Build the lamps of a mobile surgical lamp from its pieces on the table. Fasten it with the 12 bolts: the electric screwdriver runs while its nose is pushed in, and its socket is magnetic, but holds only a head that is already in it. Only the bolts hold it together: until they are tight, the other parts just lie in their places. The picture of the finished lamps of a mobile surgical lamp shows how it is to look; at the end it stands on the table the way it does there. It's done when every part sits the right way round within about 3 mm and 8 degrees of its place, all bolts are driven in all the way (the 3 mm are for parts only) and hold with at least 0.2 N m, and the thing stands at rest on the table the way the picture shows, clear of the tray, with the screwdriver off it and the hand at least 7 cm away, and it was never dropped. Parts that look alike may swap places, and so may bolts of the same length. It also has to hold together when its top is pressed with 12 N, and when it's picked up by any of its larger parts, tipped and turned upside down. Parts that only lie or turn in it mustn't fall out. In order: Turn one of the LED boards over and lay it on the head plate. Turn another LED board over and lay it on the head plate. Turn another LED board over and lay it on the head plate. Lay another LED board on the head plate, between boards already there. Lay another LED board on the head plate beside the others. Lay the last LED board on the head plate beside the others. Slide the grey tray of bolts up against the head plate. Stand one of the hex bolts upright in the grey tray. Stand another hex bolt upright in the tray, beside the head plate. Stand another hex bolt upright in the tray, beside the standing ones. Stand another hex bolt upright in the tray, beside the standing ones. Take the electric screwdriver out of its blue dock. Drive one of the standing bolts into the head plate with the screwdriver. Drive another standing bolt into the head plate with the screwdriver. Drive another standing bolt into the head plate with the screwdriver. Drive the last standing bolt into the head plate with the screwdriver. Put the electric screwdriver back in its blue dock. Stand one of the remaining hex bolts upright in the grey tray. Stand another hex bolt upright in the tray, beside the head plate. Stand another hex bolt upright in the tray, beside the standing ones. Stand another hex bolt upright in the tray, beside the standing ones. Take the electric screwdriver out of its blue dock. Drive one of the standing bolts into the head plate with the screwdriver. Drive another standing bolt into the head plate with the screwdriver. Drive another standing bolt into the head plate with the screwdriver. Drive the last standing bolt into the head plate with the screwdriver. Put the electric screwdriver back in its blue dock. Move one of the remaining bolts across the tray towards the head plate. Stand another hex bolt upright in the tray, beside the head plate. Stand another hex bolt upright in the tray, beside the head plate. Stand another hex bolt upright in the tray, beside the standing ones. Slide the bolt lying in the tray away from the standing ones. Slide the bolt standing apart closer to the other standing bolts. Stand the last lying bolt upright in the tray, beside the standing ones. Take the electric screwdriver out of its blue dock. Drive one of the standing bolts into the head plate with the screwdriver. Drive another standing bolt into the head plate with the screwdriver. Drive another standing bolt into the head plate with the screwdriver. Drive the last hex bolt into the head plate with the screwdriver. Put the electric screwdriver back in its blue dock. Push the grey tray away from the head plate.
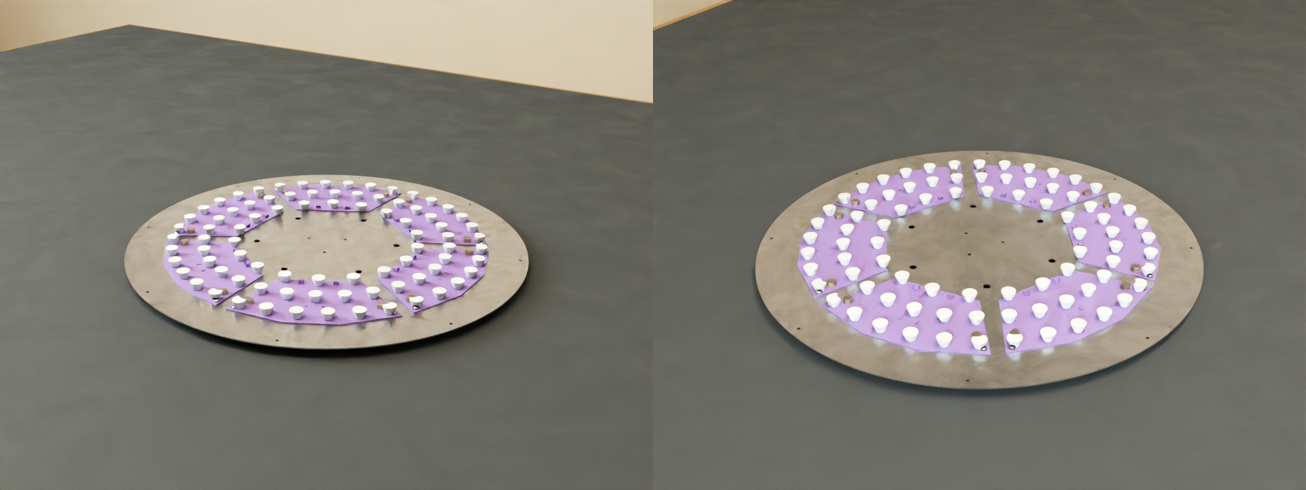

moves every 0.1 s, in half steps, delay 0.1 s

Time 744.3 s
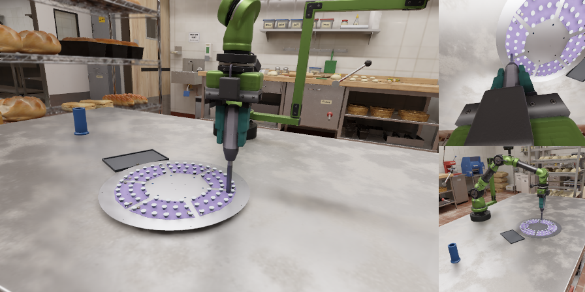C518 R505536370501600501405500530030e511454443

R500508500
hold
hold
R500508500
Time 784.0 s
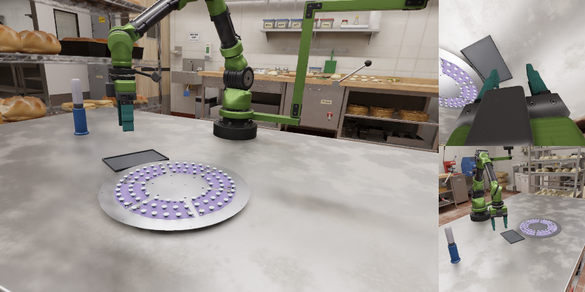C518 R436547429500600500451500587060e489446465

R539544444498474501500
R523544469498486501500
R508536490
R501520498
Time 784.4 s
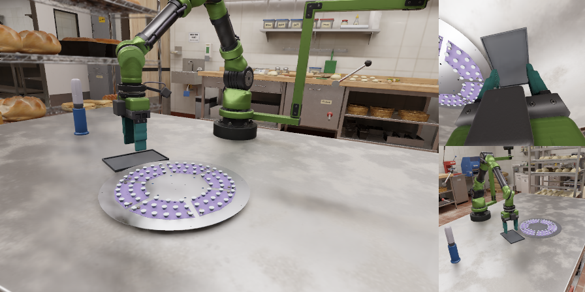C518 R445557417500600500435500576060e489450458

hold
R500500500500500500500
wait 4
R500510500
R501524498
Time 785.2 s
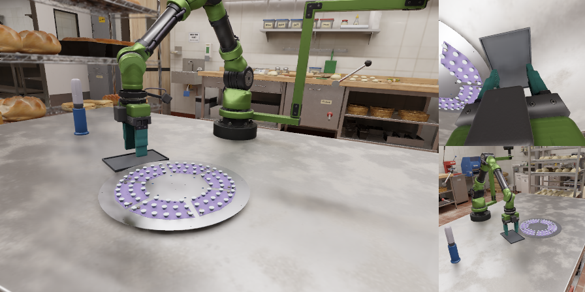C518 R445559416500600500435500576060e488451457

R502526499500498500500
R500518500
R497508503
R493502506
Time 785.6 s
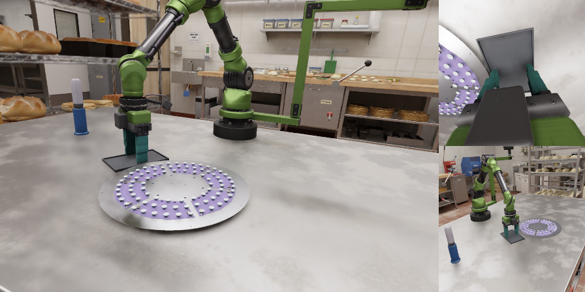C518 R445564416500600500435500576060e487453455

R488500516
R480500524
R469500537
R461502546
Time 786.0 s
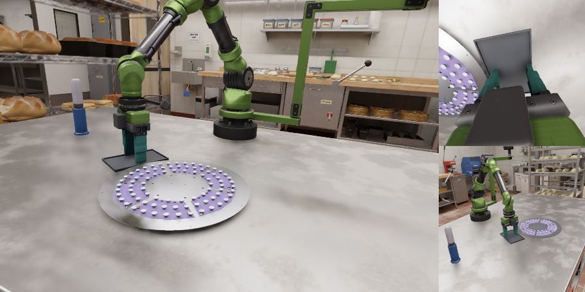C518 R444564418501600499434501575059e485453456

R469502539
R479500529
R486494518
R494482508
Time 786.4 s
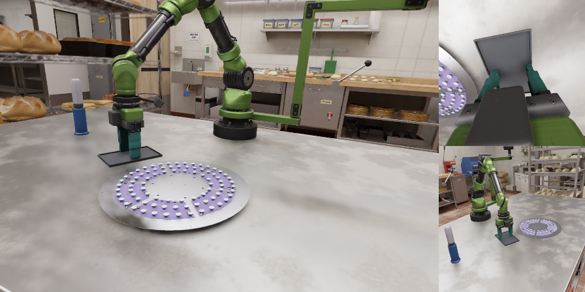C518 R438564425500600499435501576060e483452459

R497462503
R500446500
R500428500
R498414501
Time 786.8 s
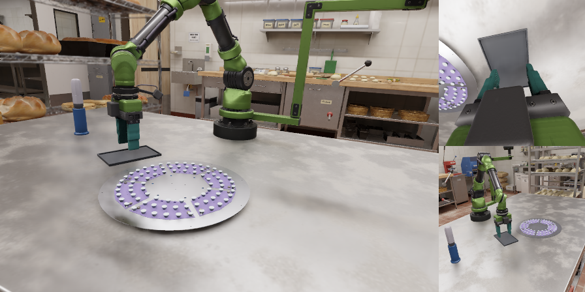C518 R437556426500600500435500576060e485449462

R497408503
R495410503
R495428503
R494450502
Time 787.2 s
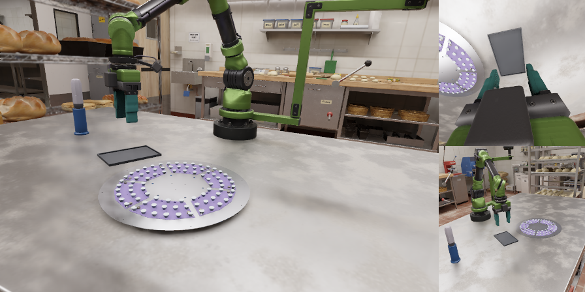C518 R437537426500600500435500576060e492443468

R496472501
R498488501
R500498500
hold
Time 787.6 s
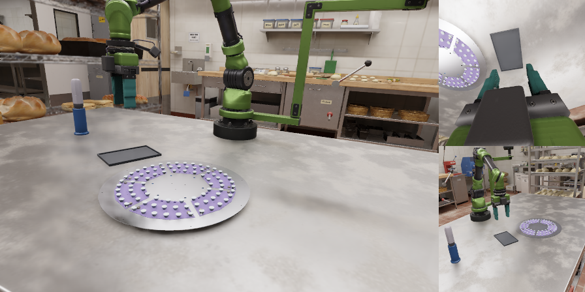C518 R436530427500600500435500576060e493442470

hold
hold
hold
hold
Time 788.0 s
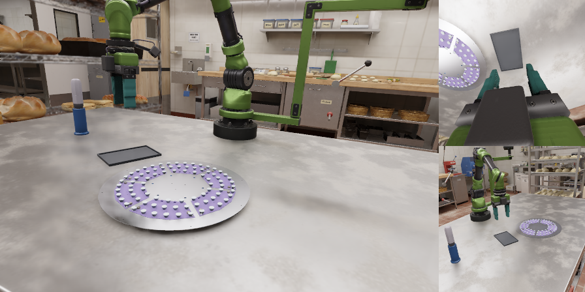C518 R436530427500600500435500576060e493442470

hold
hold
hold
hold
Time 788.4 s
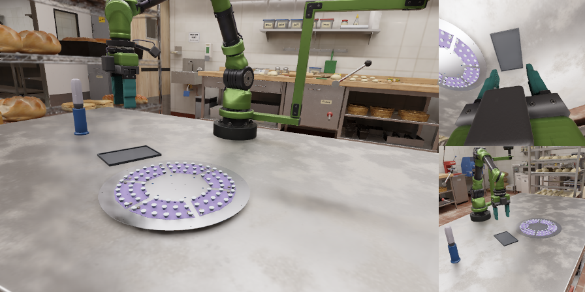C518 R436530427500600500435500576060e493442470

done
